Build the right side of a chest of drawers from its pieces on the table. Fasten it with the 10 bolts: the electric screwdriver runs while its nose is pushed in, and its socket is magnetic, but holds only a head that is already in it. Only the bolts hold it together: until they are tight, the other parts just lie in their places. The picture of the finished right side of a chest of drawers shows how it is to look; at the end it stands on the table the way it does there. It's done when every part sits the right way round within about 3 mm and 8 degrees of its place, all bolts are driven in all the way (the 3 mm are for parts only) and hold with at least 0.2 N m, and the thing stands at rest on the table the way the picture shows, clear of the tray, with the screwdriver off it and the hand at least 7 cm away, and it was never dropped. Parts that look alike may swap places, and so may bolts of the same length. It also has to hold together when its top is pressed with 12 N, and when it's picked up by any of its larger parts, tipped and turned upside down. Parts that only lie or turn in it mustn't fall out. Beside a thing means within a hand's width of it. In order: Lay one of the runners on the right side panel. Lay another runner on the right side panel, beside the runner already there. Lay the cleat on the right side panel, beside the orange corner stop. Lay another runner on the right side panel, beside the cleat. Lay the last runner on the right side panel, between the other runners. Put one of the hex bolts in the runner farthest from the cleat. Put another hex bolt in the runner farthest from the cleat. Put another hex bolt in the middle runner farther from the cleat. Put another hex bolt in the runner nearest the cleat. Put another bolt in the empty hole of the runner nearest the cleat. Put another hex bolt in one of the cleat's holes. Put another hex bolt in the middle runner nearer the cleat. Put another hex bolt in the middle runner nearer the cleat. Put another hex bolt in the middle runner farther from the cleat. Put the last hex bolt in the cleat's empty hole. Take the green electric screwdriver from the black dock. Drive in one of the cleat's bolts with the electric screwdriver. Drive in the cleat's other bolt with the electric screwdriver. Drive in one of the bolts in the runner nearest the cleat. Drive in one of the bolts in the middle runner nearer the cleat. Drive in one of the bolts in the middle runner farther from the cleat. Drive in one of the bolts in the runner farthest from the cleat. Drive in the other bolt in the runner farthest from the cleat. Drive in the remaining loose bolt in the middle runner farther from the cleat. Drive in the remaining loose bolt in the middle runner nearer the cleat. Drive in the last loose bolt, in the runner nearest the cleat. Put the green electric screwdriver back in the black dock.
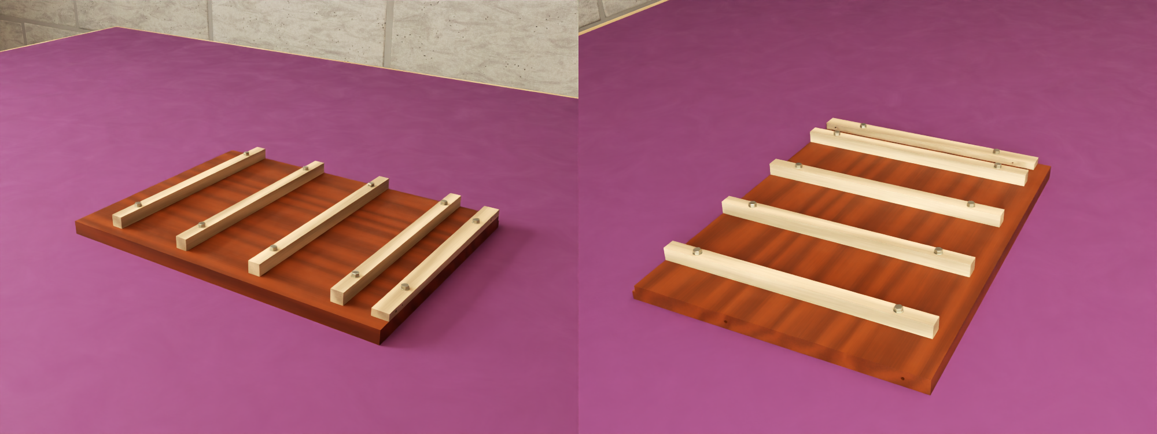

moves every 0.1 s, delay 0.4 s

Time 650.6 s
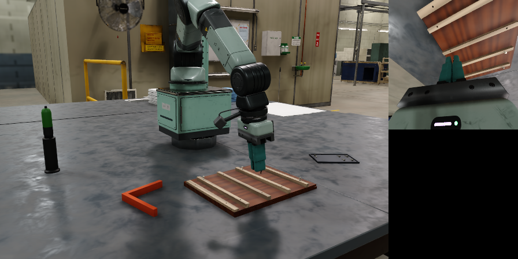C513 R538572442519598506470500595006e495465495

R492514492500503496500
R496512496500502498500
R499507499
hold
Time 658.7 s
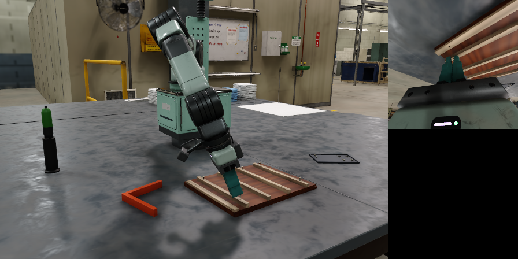C513 R526582433535593506483500599006e481480492

hold
R500502500
R500502500
R500503500
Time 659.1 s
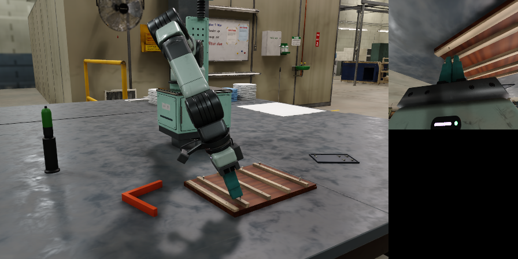C513 R526583433535593506483500599006e482481492

R500503500
R500503500
R500503500
hold
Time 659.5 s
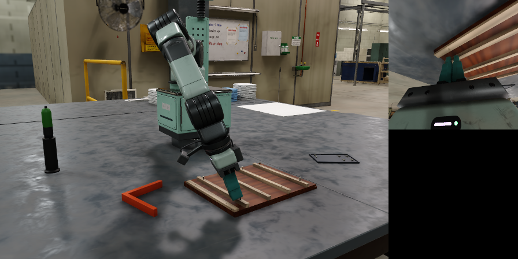C513 R526584433535593506483500599006e482482492

hold
hold
hold
hold
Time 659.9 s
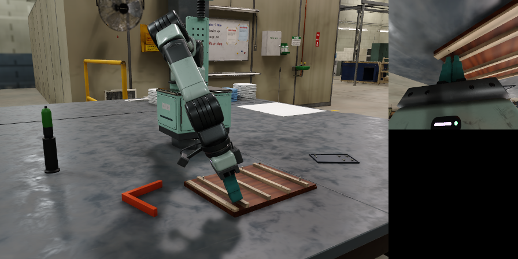C513 R526586433535593506483500599006e482483491

hold
hold
hold
hold
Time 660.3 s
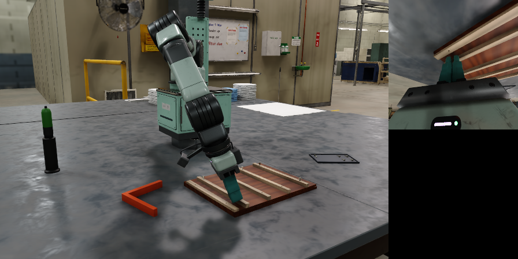C513 R526586433535593506483500599006e482483491

hold
hold
hold
hold
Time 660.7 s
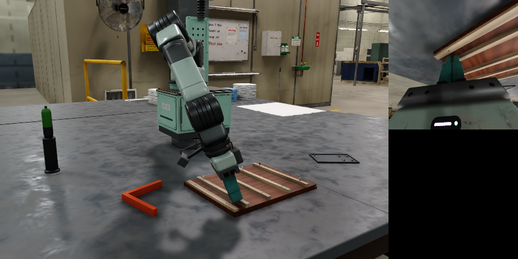C513 R526586433535593506483500599006e482483491

hold
hold
hold
hold
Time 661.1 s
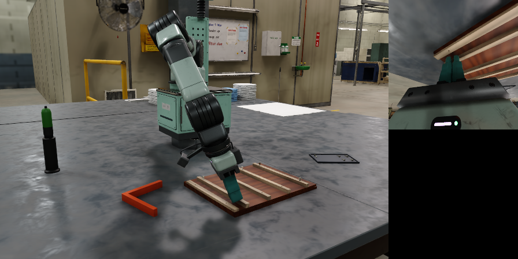C513 R526586433535593506483500599006e482483491

hold
hold
hold
hold
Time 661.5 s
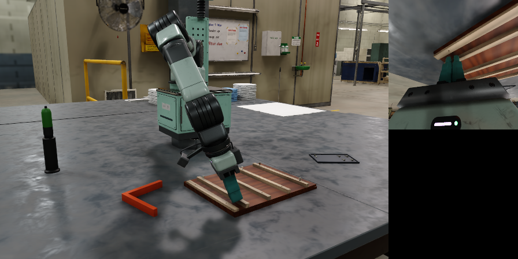C513 R526586433535593506483500599006e482483491

hold
hold
hold
hold
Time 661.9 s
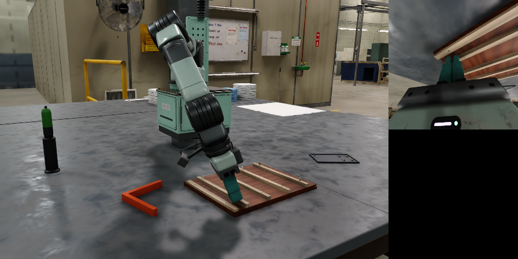C513 R526586433535593506483500599006e482483491

hold
hold
hold
hold
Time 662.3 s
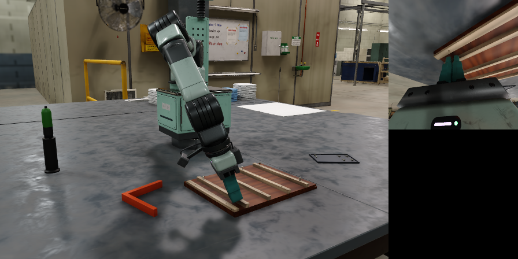C513 R526586433535593506483500599006e482483491

hold
hold
hold
hold
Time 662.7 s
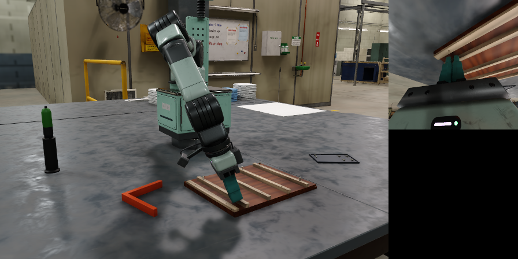C513 R526586433535593506483500599006e482483491

hold
hold
hold
hold
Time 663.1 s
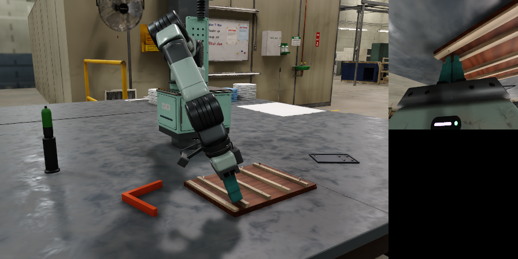C513 R526586433535593506483500599006e482483491

hold
hold
hold
hold
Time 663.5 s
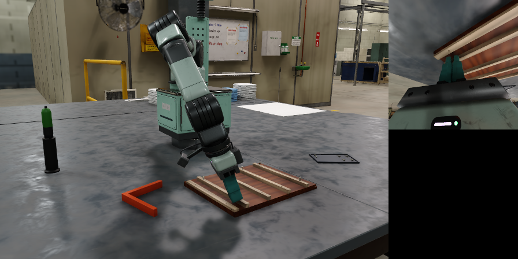C513 R526586433535593506483500599006e482483491

hold
hold
hold
hold
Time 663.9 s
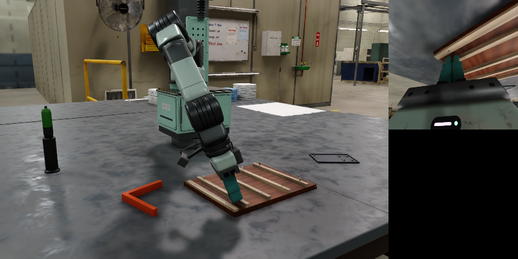C513 R526586433535593506483500599006e482483491

hold
hold
hold
hold
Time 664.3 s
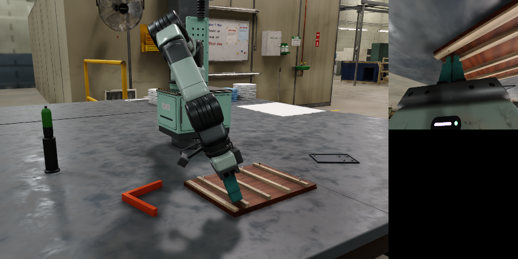C513 R526586433535593506483500599006e482483491

hold
hold
hold
hold
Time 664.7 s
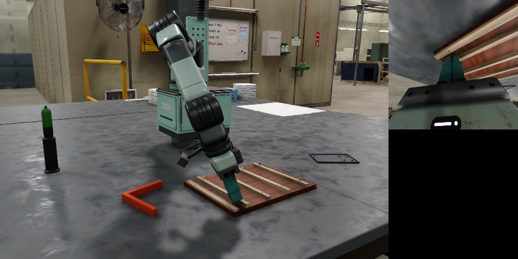C513 R526586433535593506483500599006e482483491

hold
hold
hold
hold
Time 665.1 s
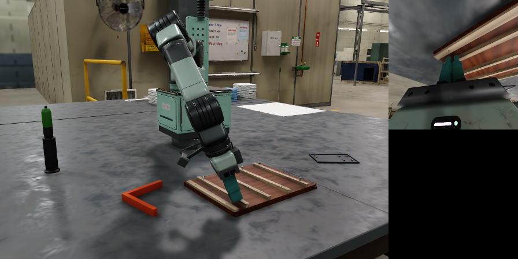C513 R526586433535593506483500599006e482483491

hold
hold
hold
hold
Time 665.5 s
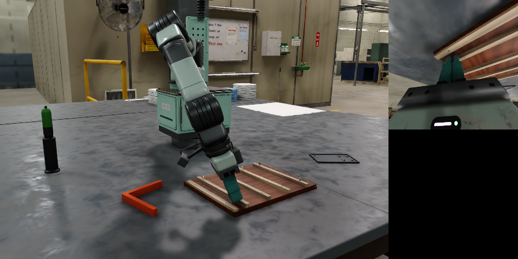C513 R526586433535593506483500599006e482483491

hold
hold
hold
hold
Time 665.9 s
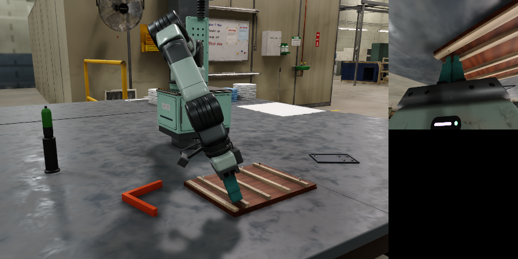C513 R526586433535593506483500599006e482483491

hold
hold
hold
hold
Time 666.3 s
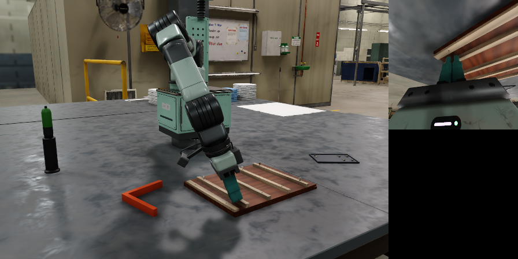C513 R526586433535593506483500599006e482483491

hold
hold
R500500500500500500515
R500500500500500500508
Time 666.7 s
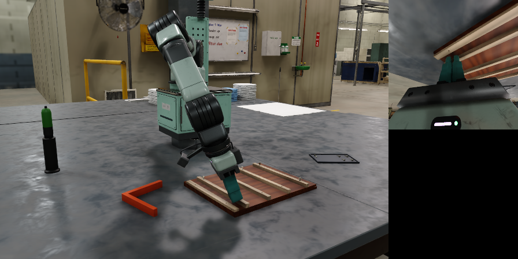C513 R526586433535593506483500599006e482483491

hold
hold
hold
hold
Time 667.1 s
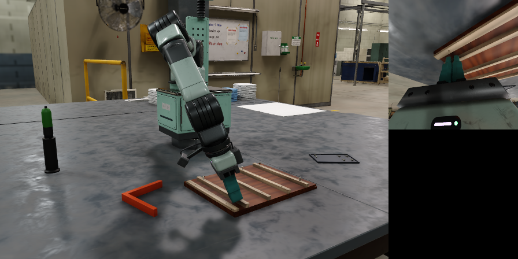C513 R526586433535593506483500599007e482483491

hold
hold
hold
hold
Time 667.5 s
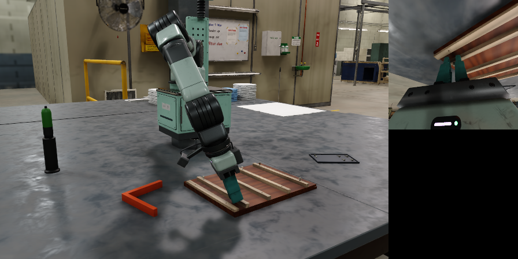C513 R526586433535593506483500599014e482483491

hold
hold
hold
hold
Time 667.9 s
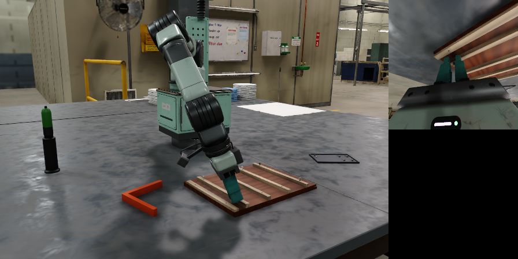C513 R526586433535593506483500599014e482483491

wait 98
R501495501
R501489503500499501500
R507485511499496504500
R516483521498493508500
R525484528497491511500
R528487532497489513497
R530490534496488514507
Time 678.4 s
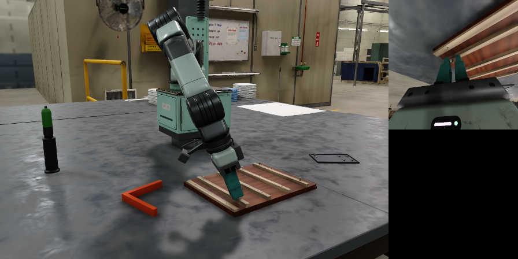C513 R528582435533594506481500598014e483478492

R530492535495488514500
R530494535495488514500
R529495534494489513500
R530495534493489513500
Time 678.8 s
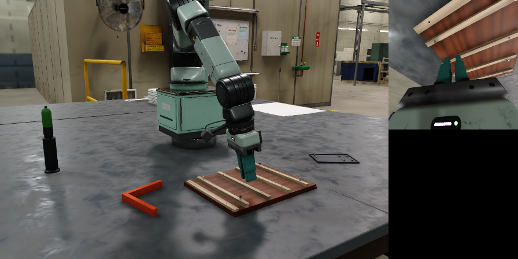C513 R539576449514599505466500594011e499462496

R530495535493488513500
R532496535493488512500
R530497534492489511500
R532498535491488511500
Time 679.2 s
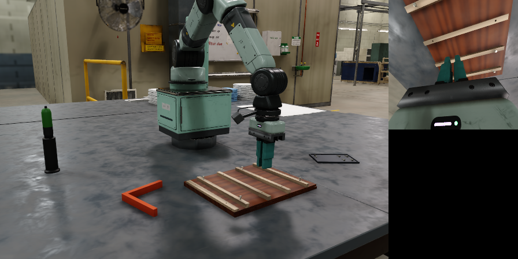C513 R552574463494600496450501587011e522452506

R531498535491488511500
R531499536491488511500
R529500535490489511500
R530501536489489510500
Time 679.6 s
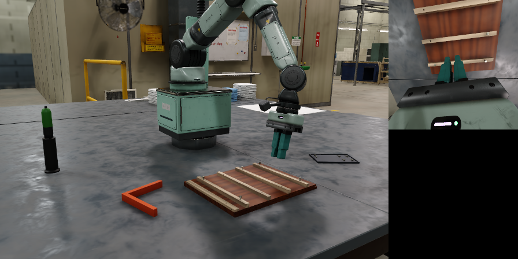C513 R565572478479596482436501576011e544449522

R529502536489489509500
R531502537489488508500
R531502534488488508500
R532503535488488508500
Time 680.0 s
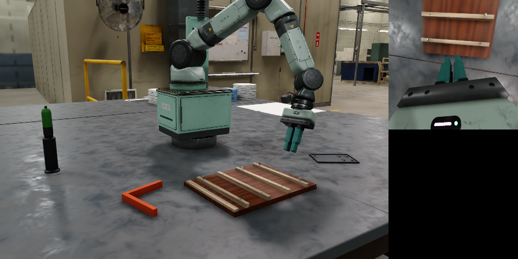C513 R579572494469588463423500564011e562451541

R531504535488489507500
R531506536487488506500
R529509535487489505500
R529512536487489505500
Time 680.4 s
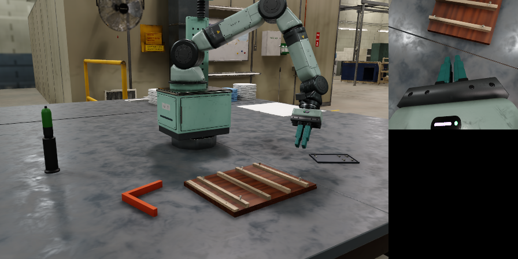C513 R592573509468576443413500549011e575458562

R529515536487488505500
R526518531488489504500
R520519523491492502500
R513517515494495501500
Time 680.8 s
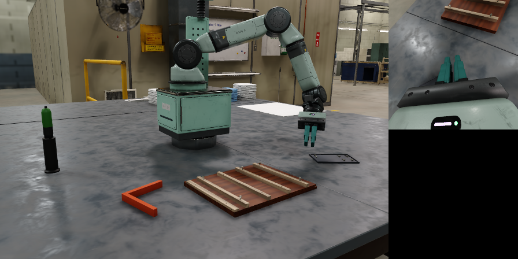C513 R605576525473560425406500534011e582471581

R506514507497497501500
R502509502
hold
hold
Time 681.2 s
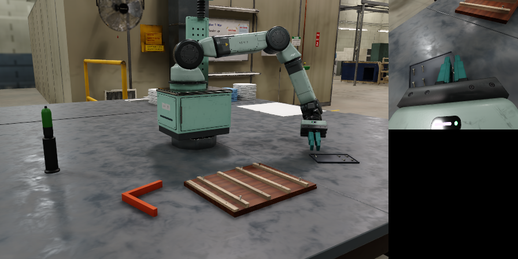C513 R614584535481548414402500522011e584486593

hold
hold
hold
hold
hold
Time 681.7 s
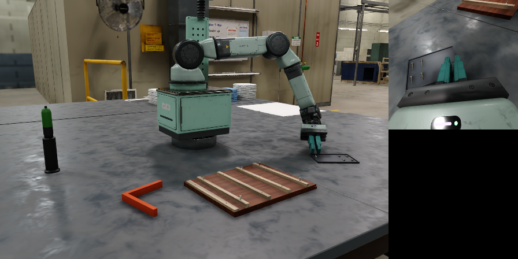C513 R615586536482547414402500521011e584488594

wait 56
R500501500
hold
R500502500
R501503500
hold
R502501499
R503500499
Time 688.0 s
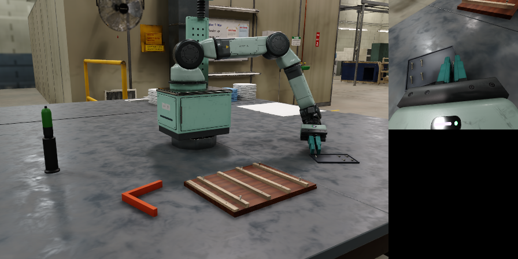C513 R615587536482547414402500521011e585489594

R503500499
R502501500
R500502500
R499503500
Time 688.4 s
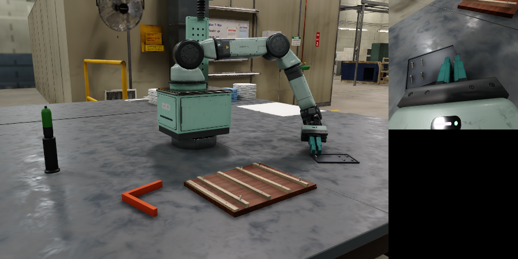C513 R616587536482547414402500521011e585490594

R500503499500500500489
hold
hold
hold
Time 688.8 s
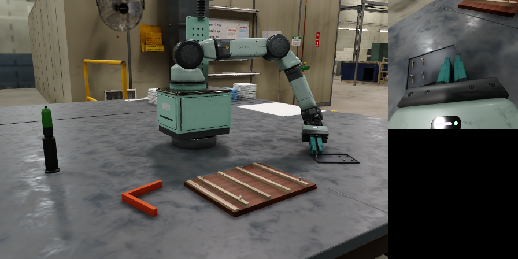C513 R616588536482547414402500521011e585491593

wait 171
R500498500
R499492501
R497485498501501499500
R491476490504503499500
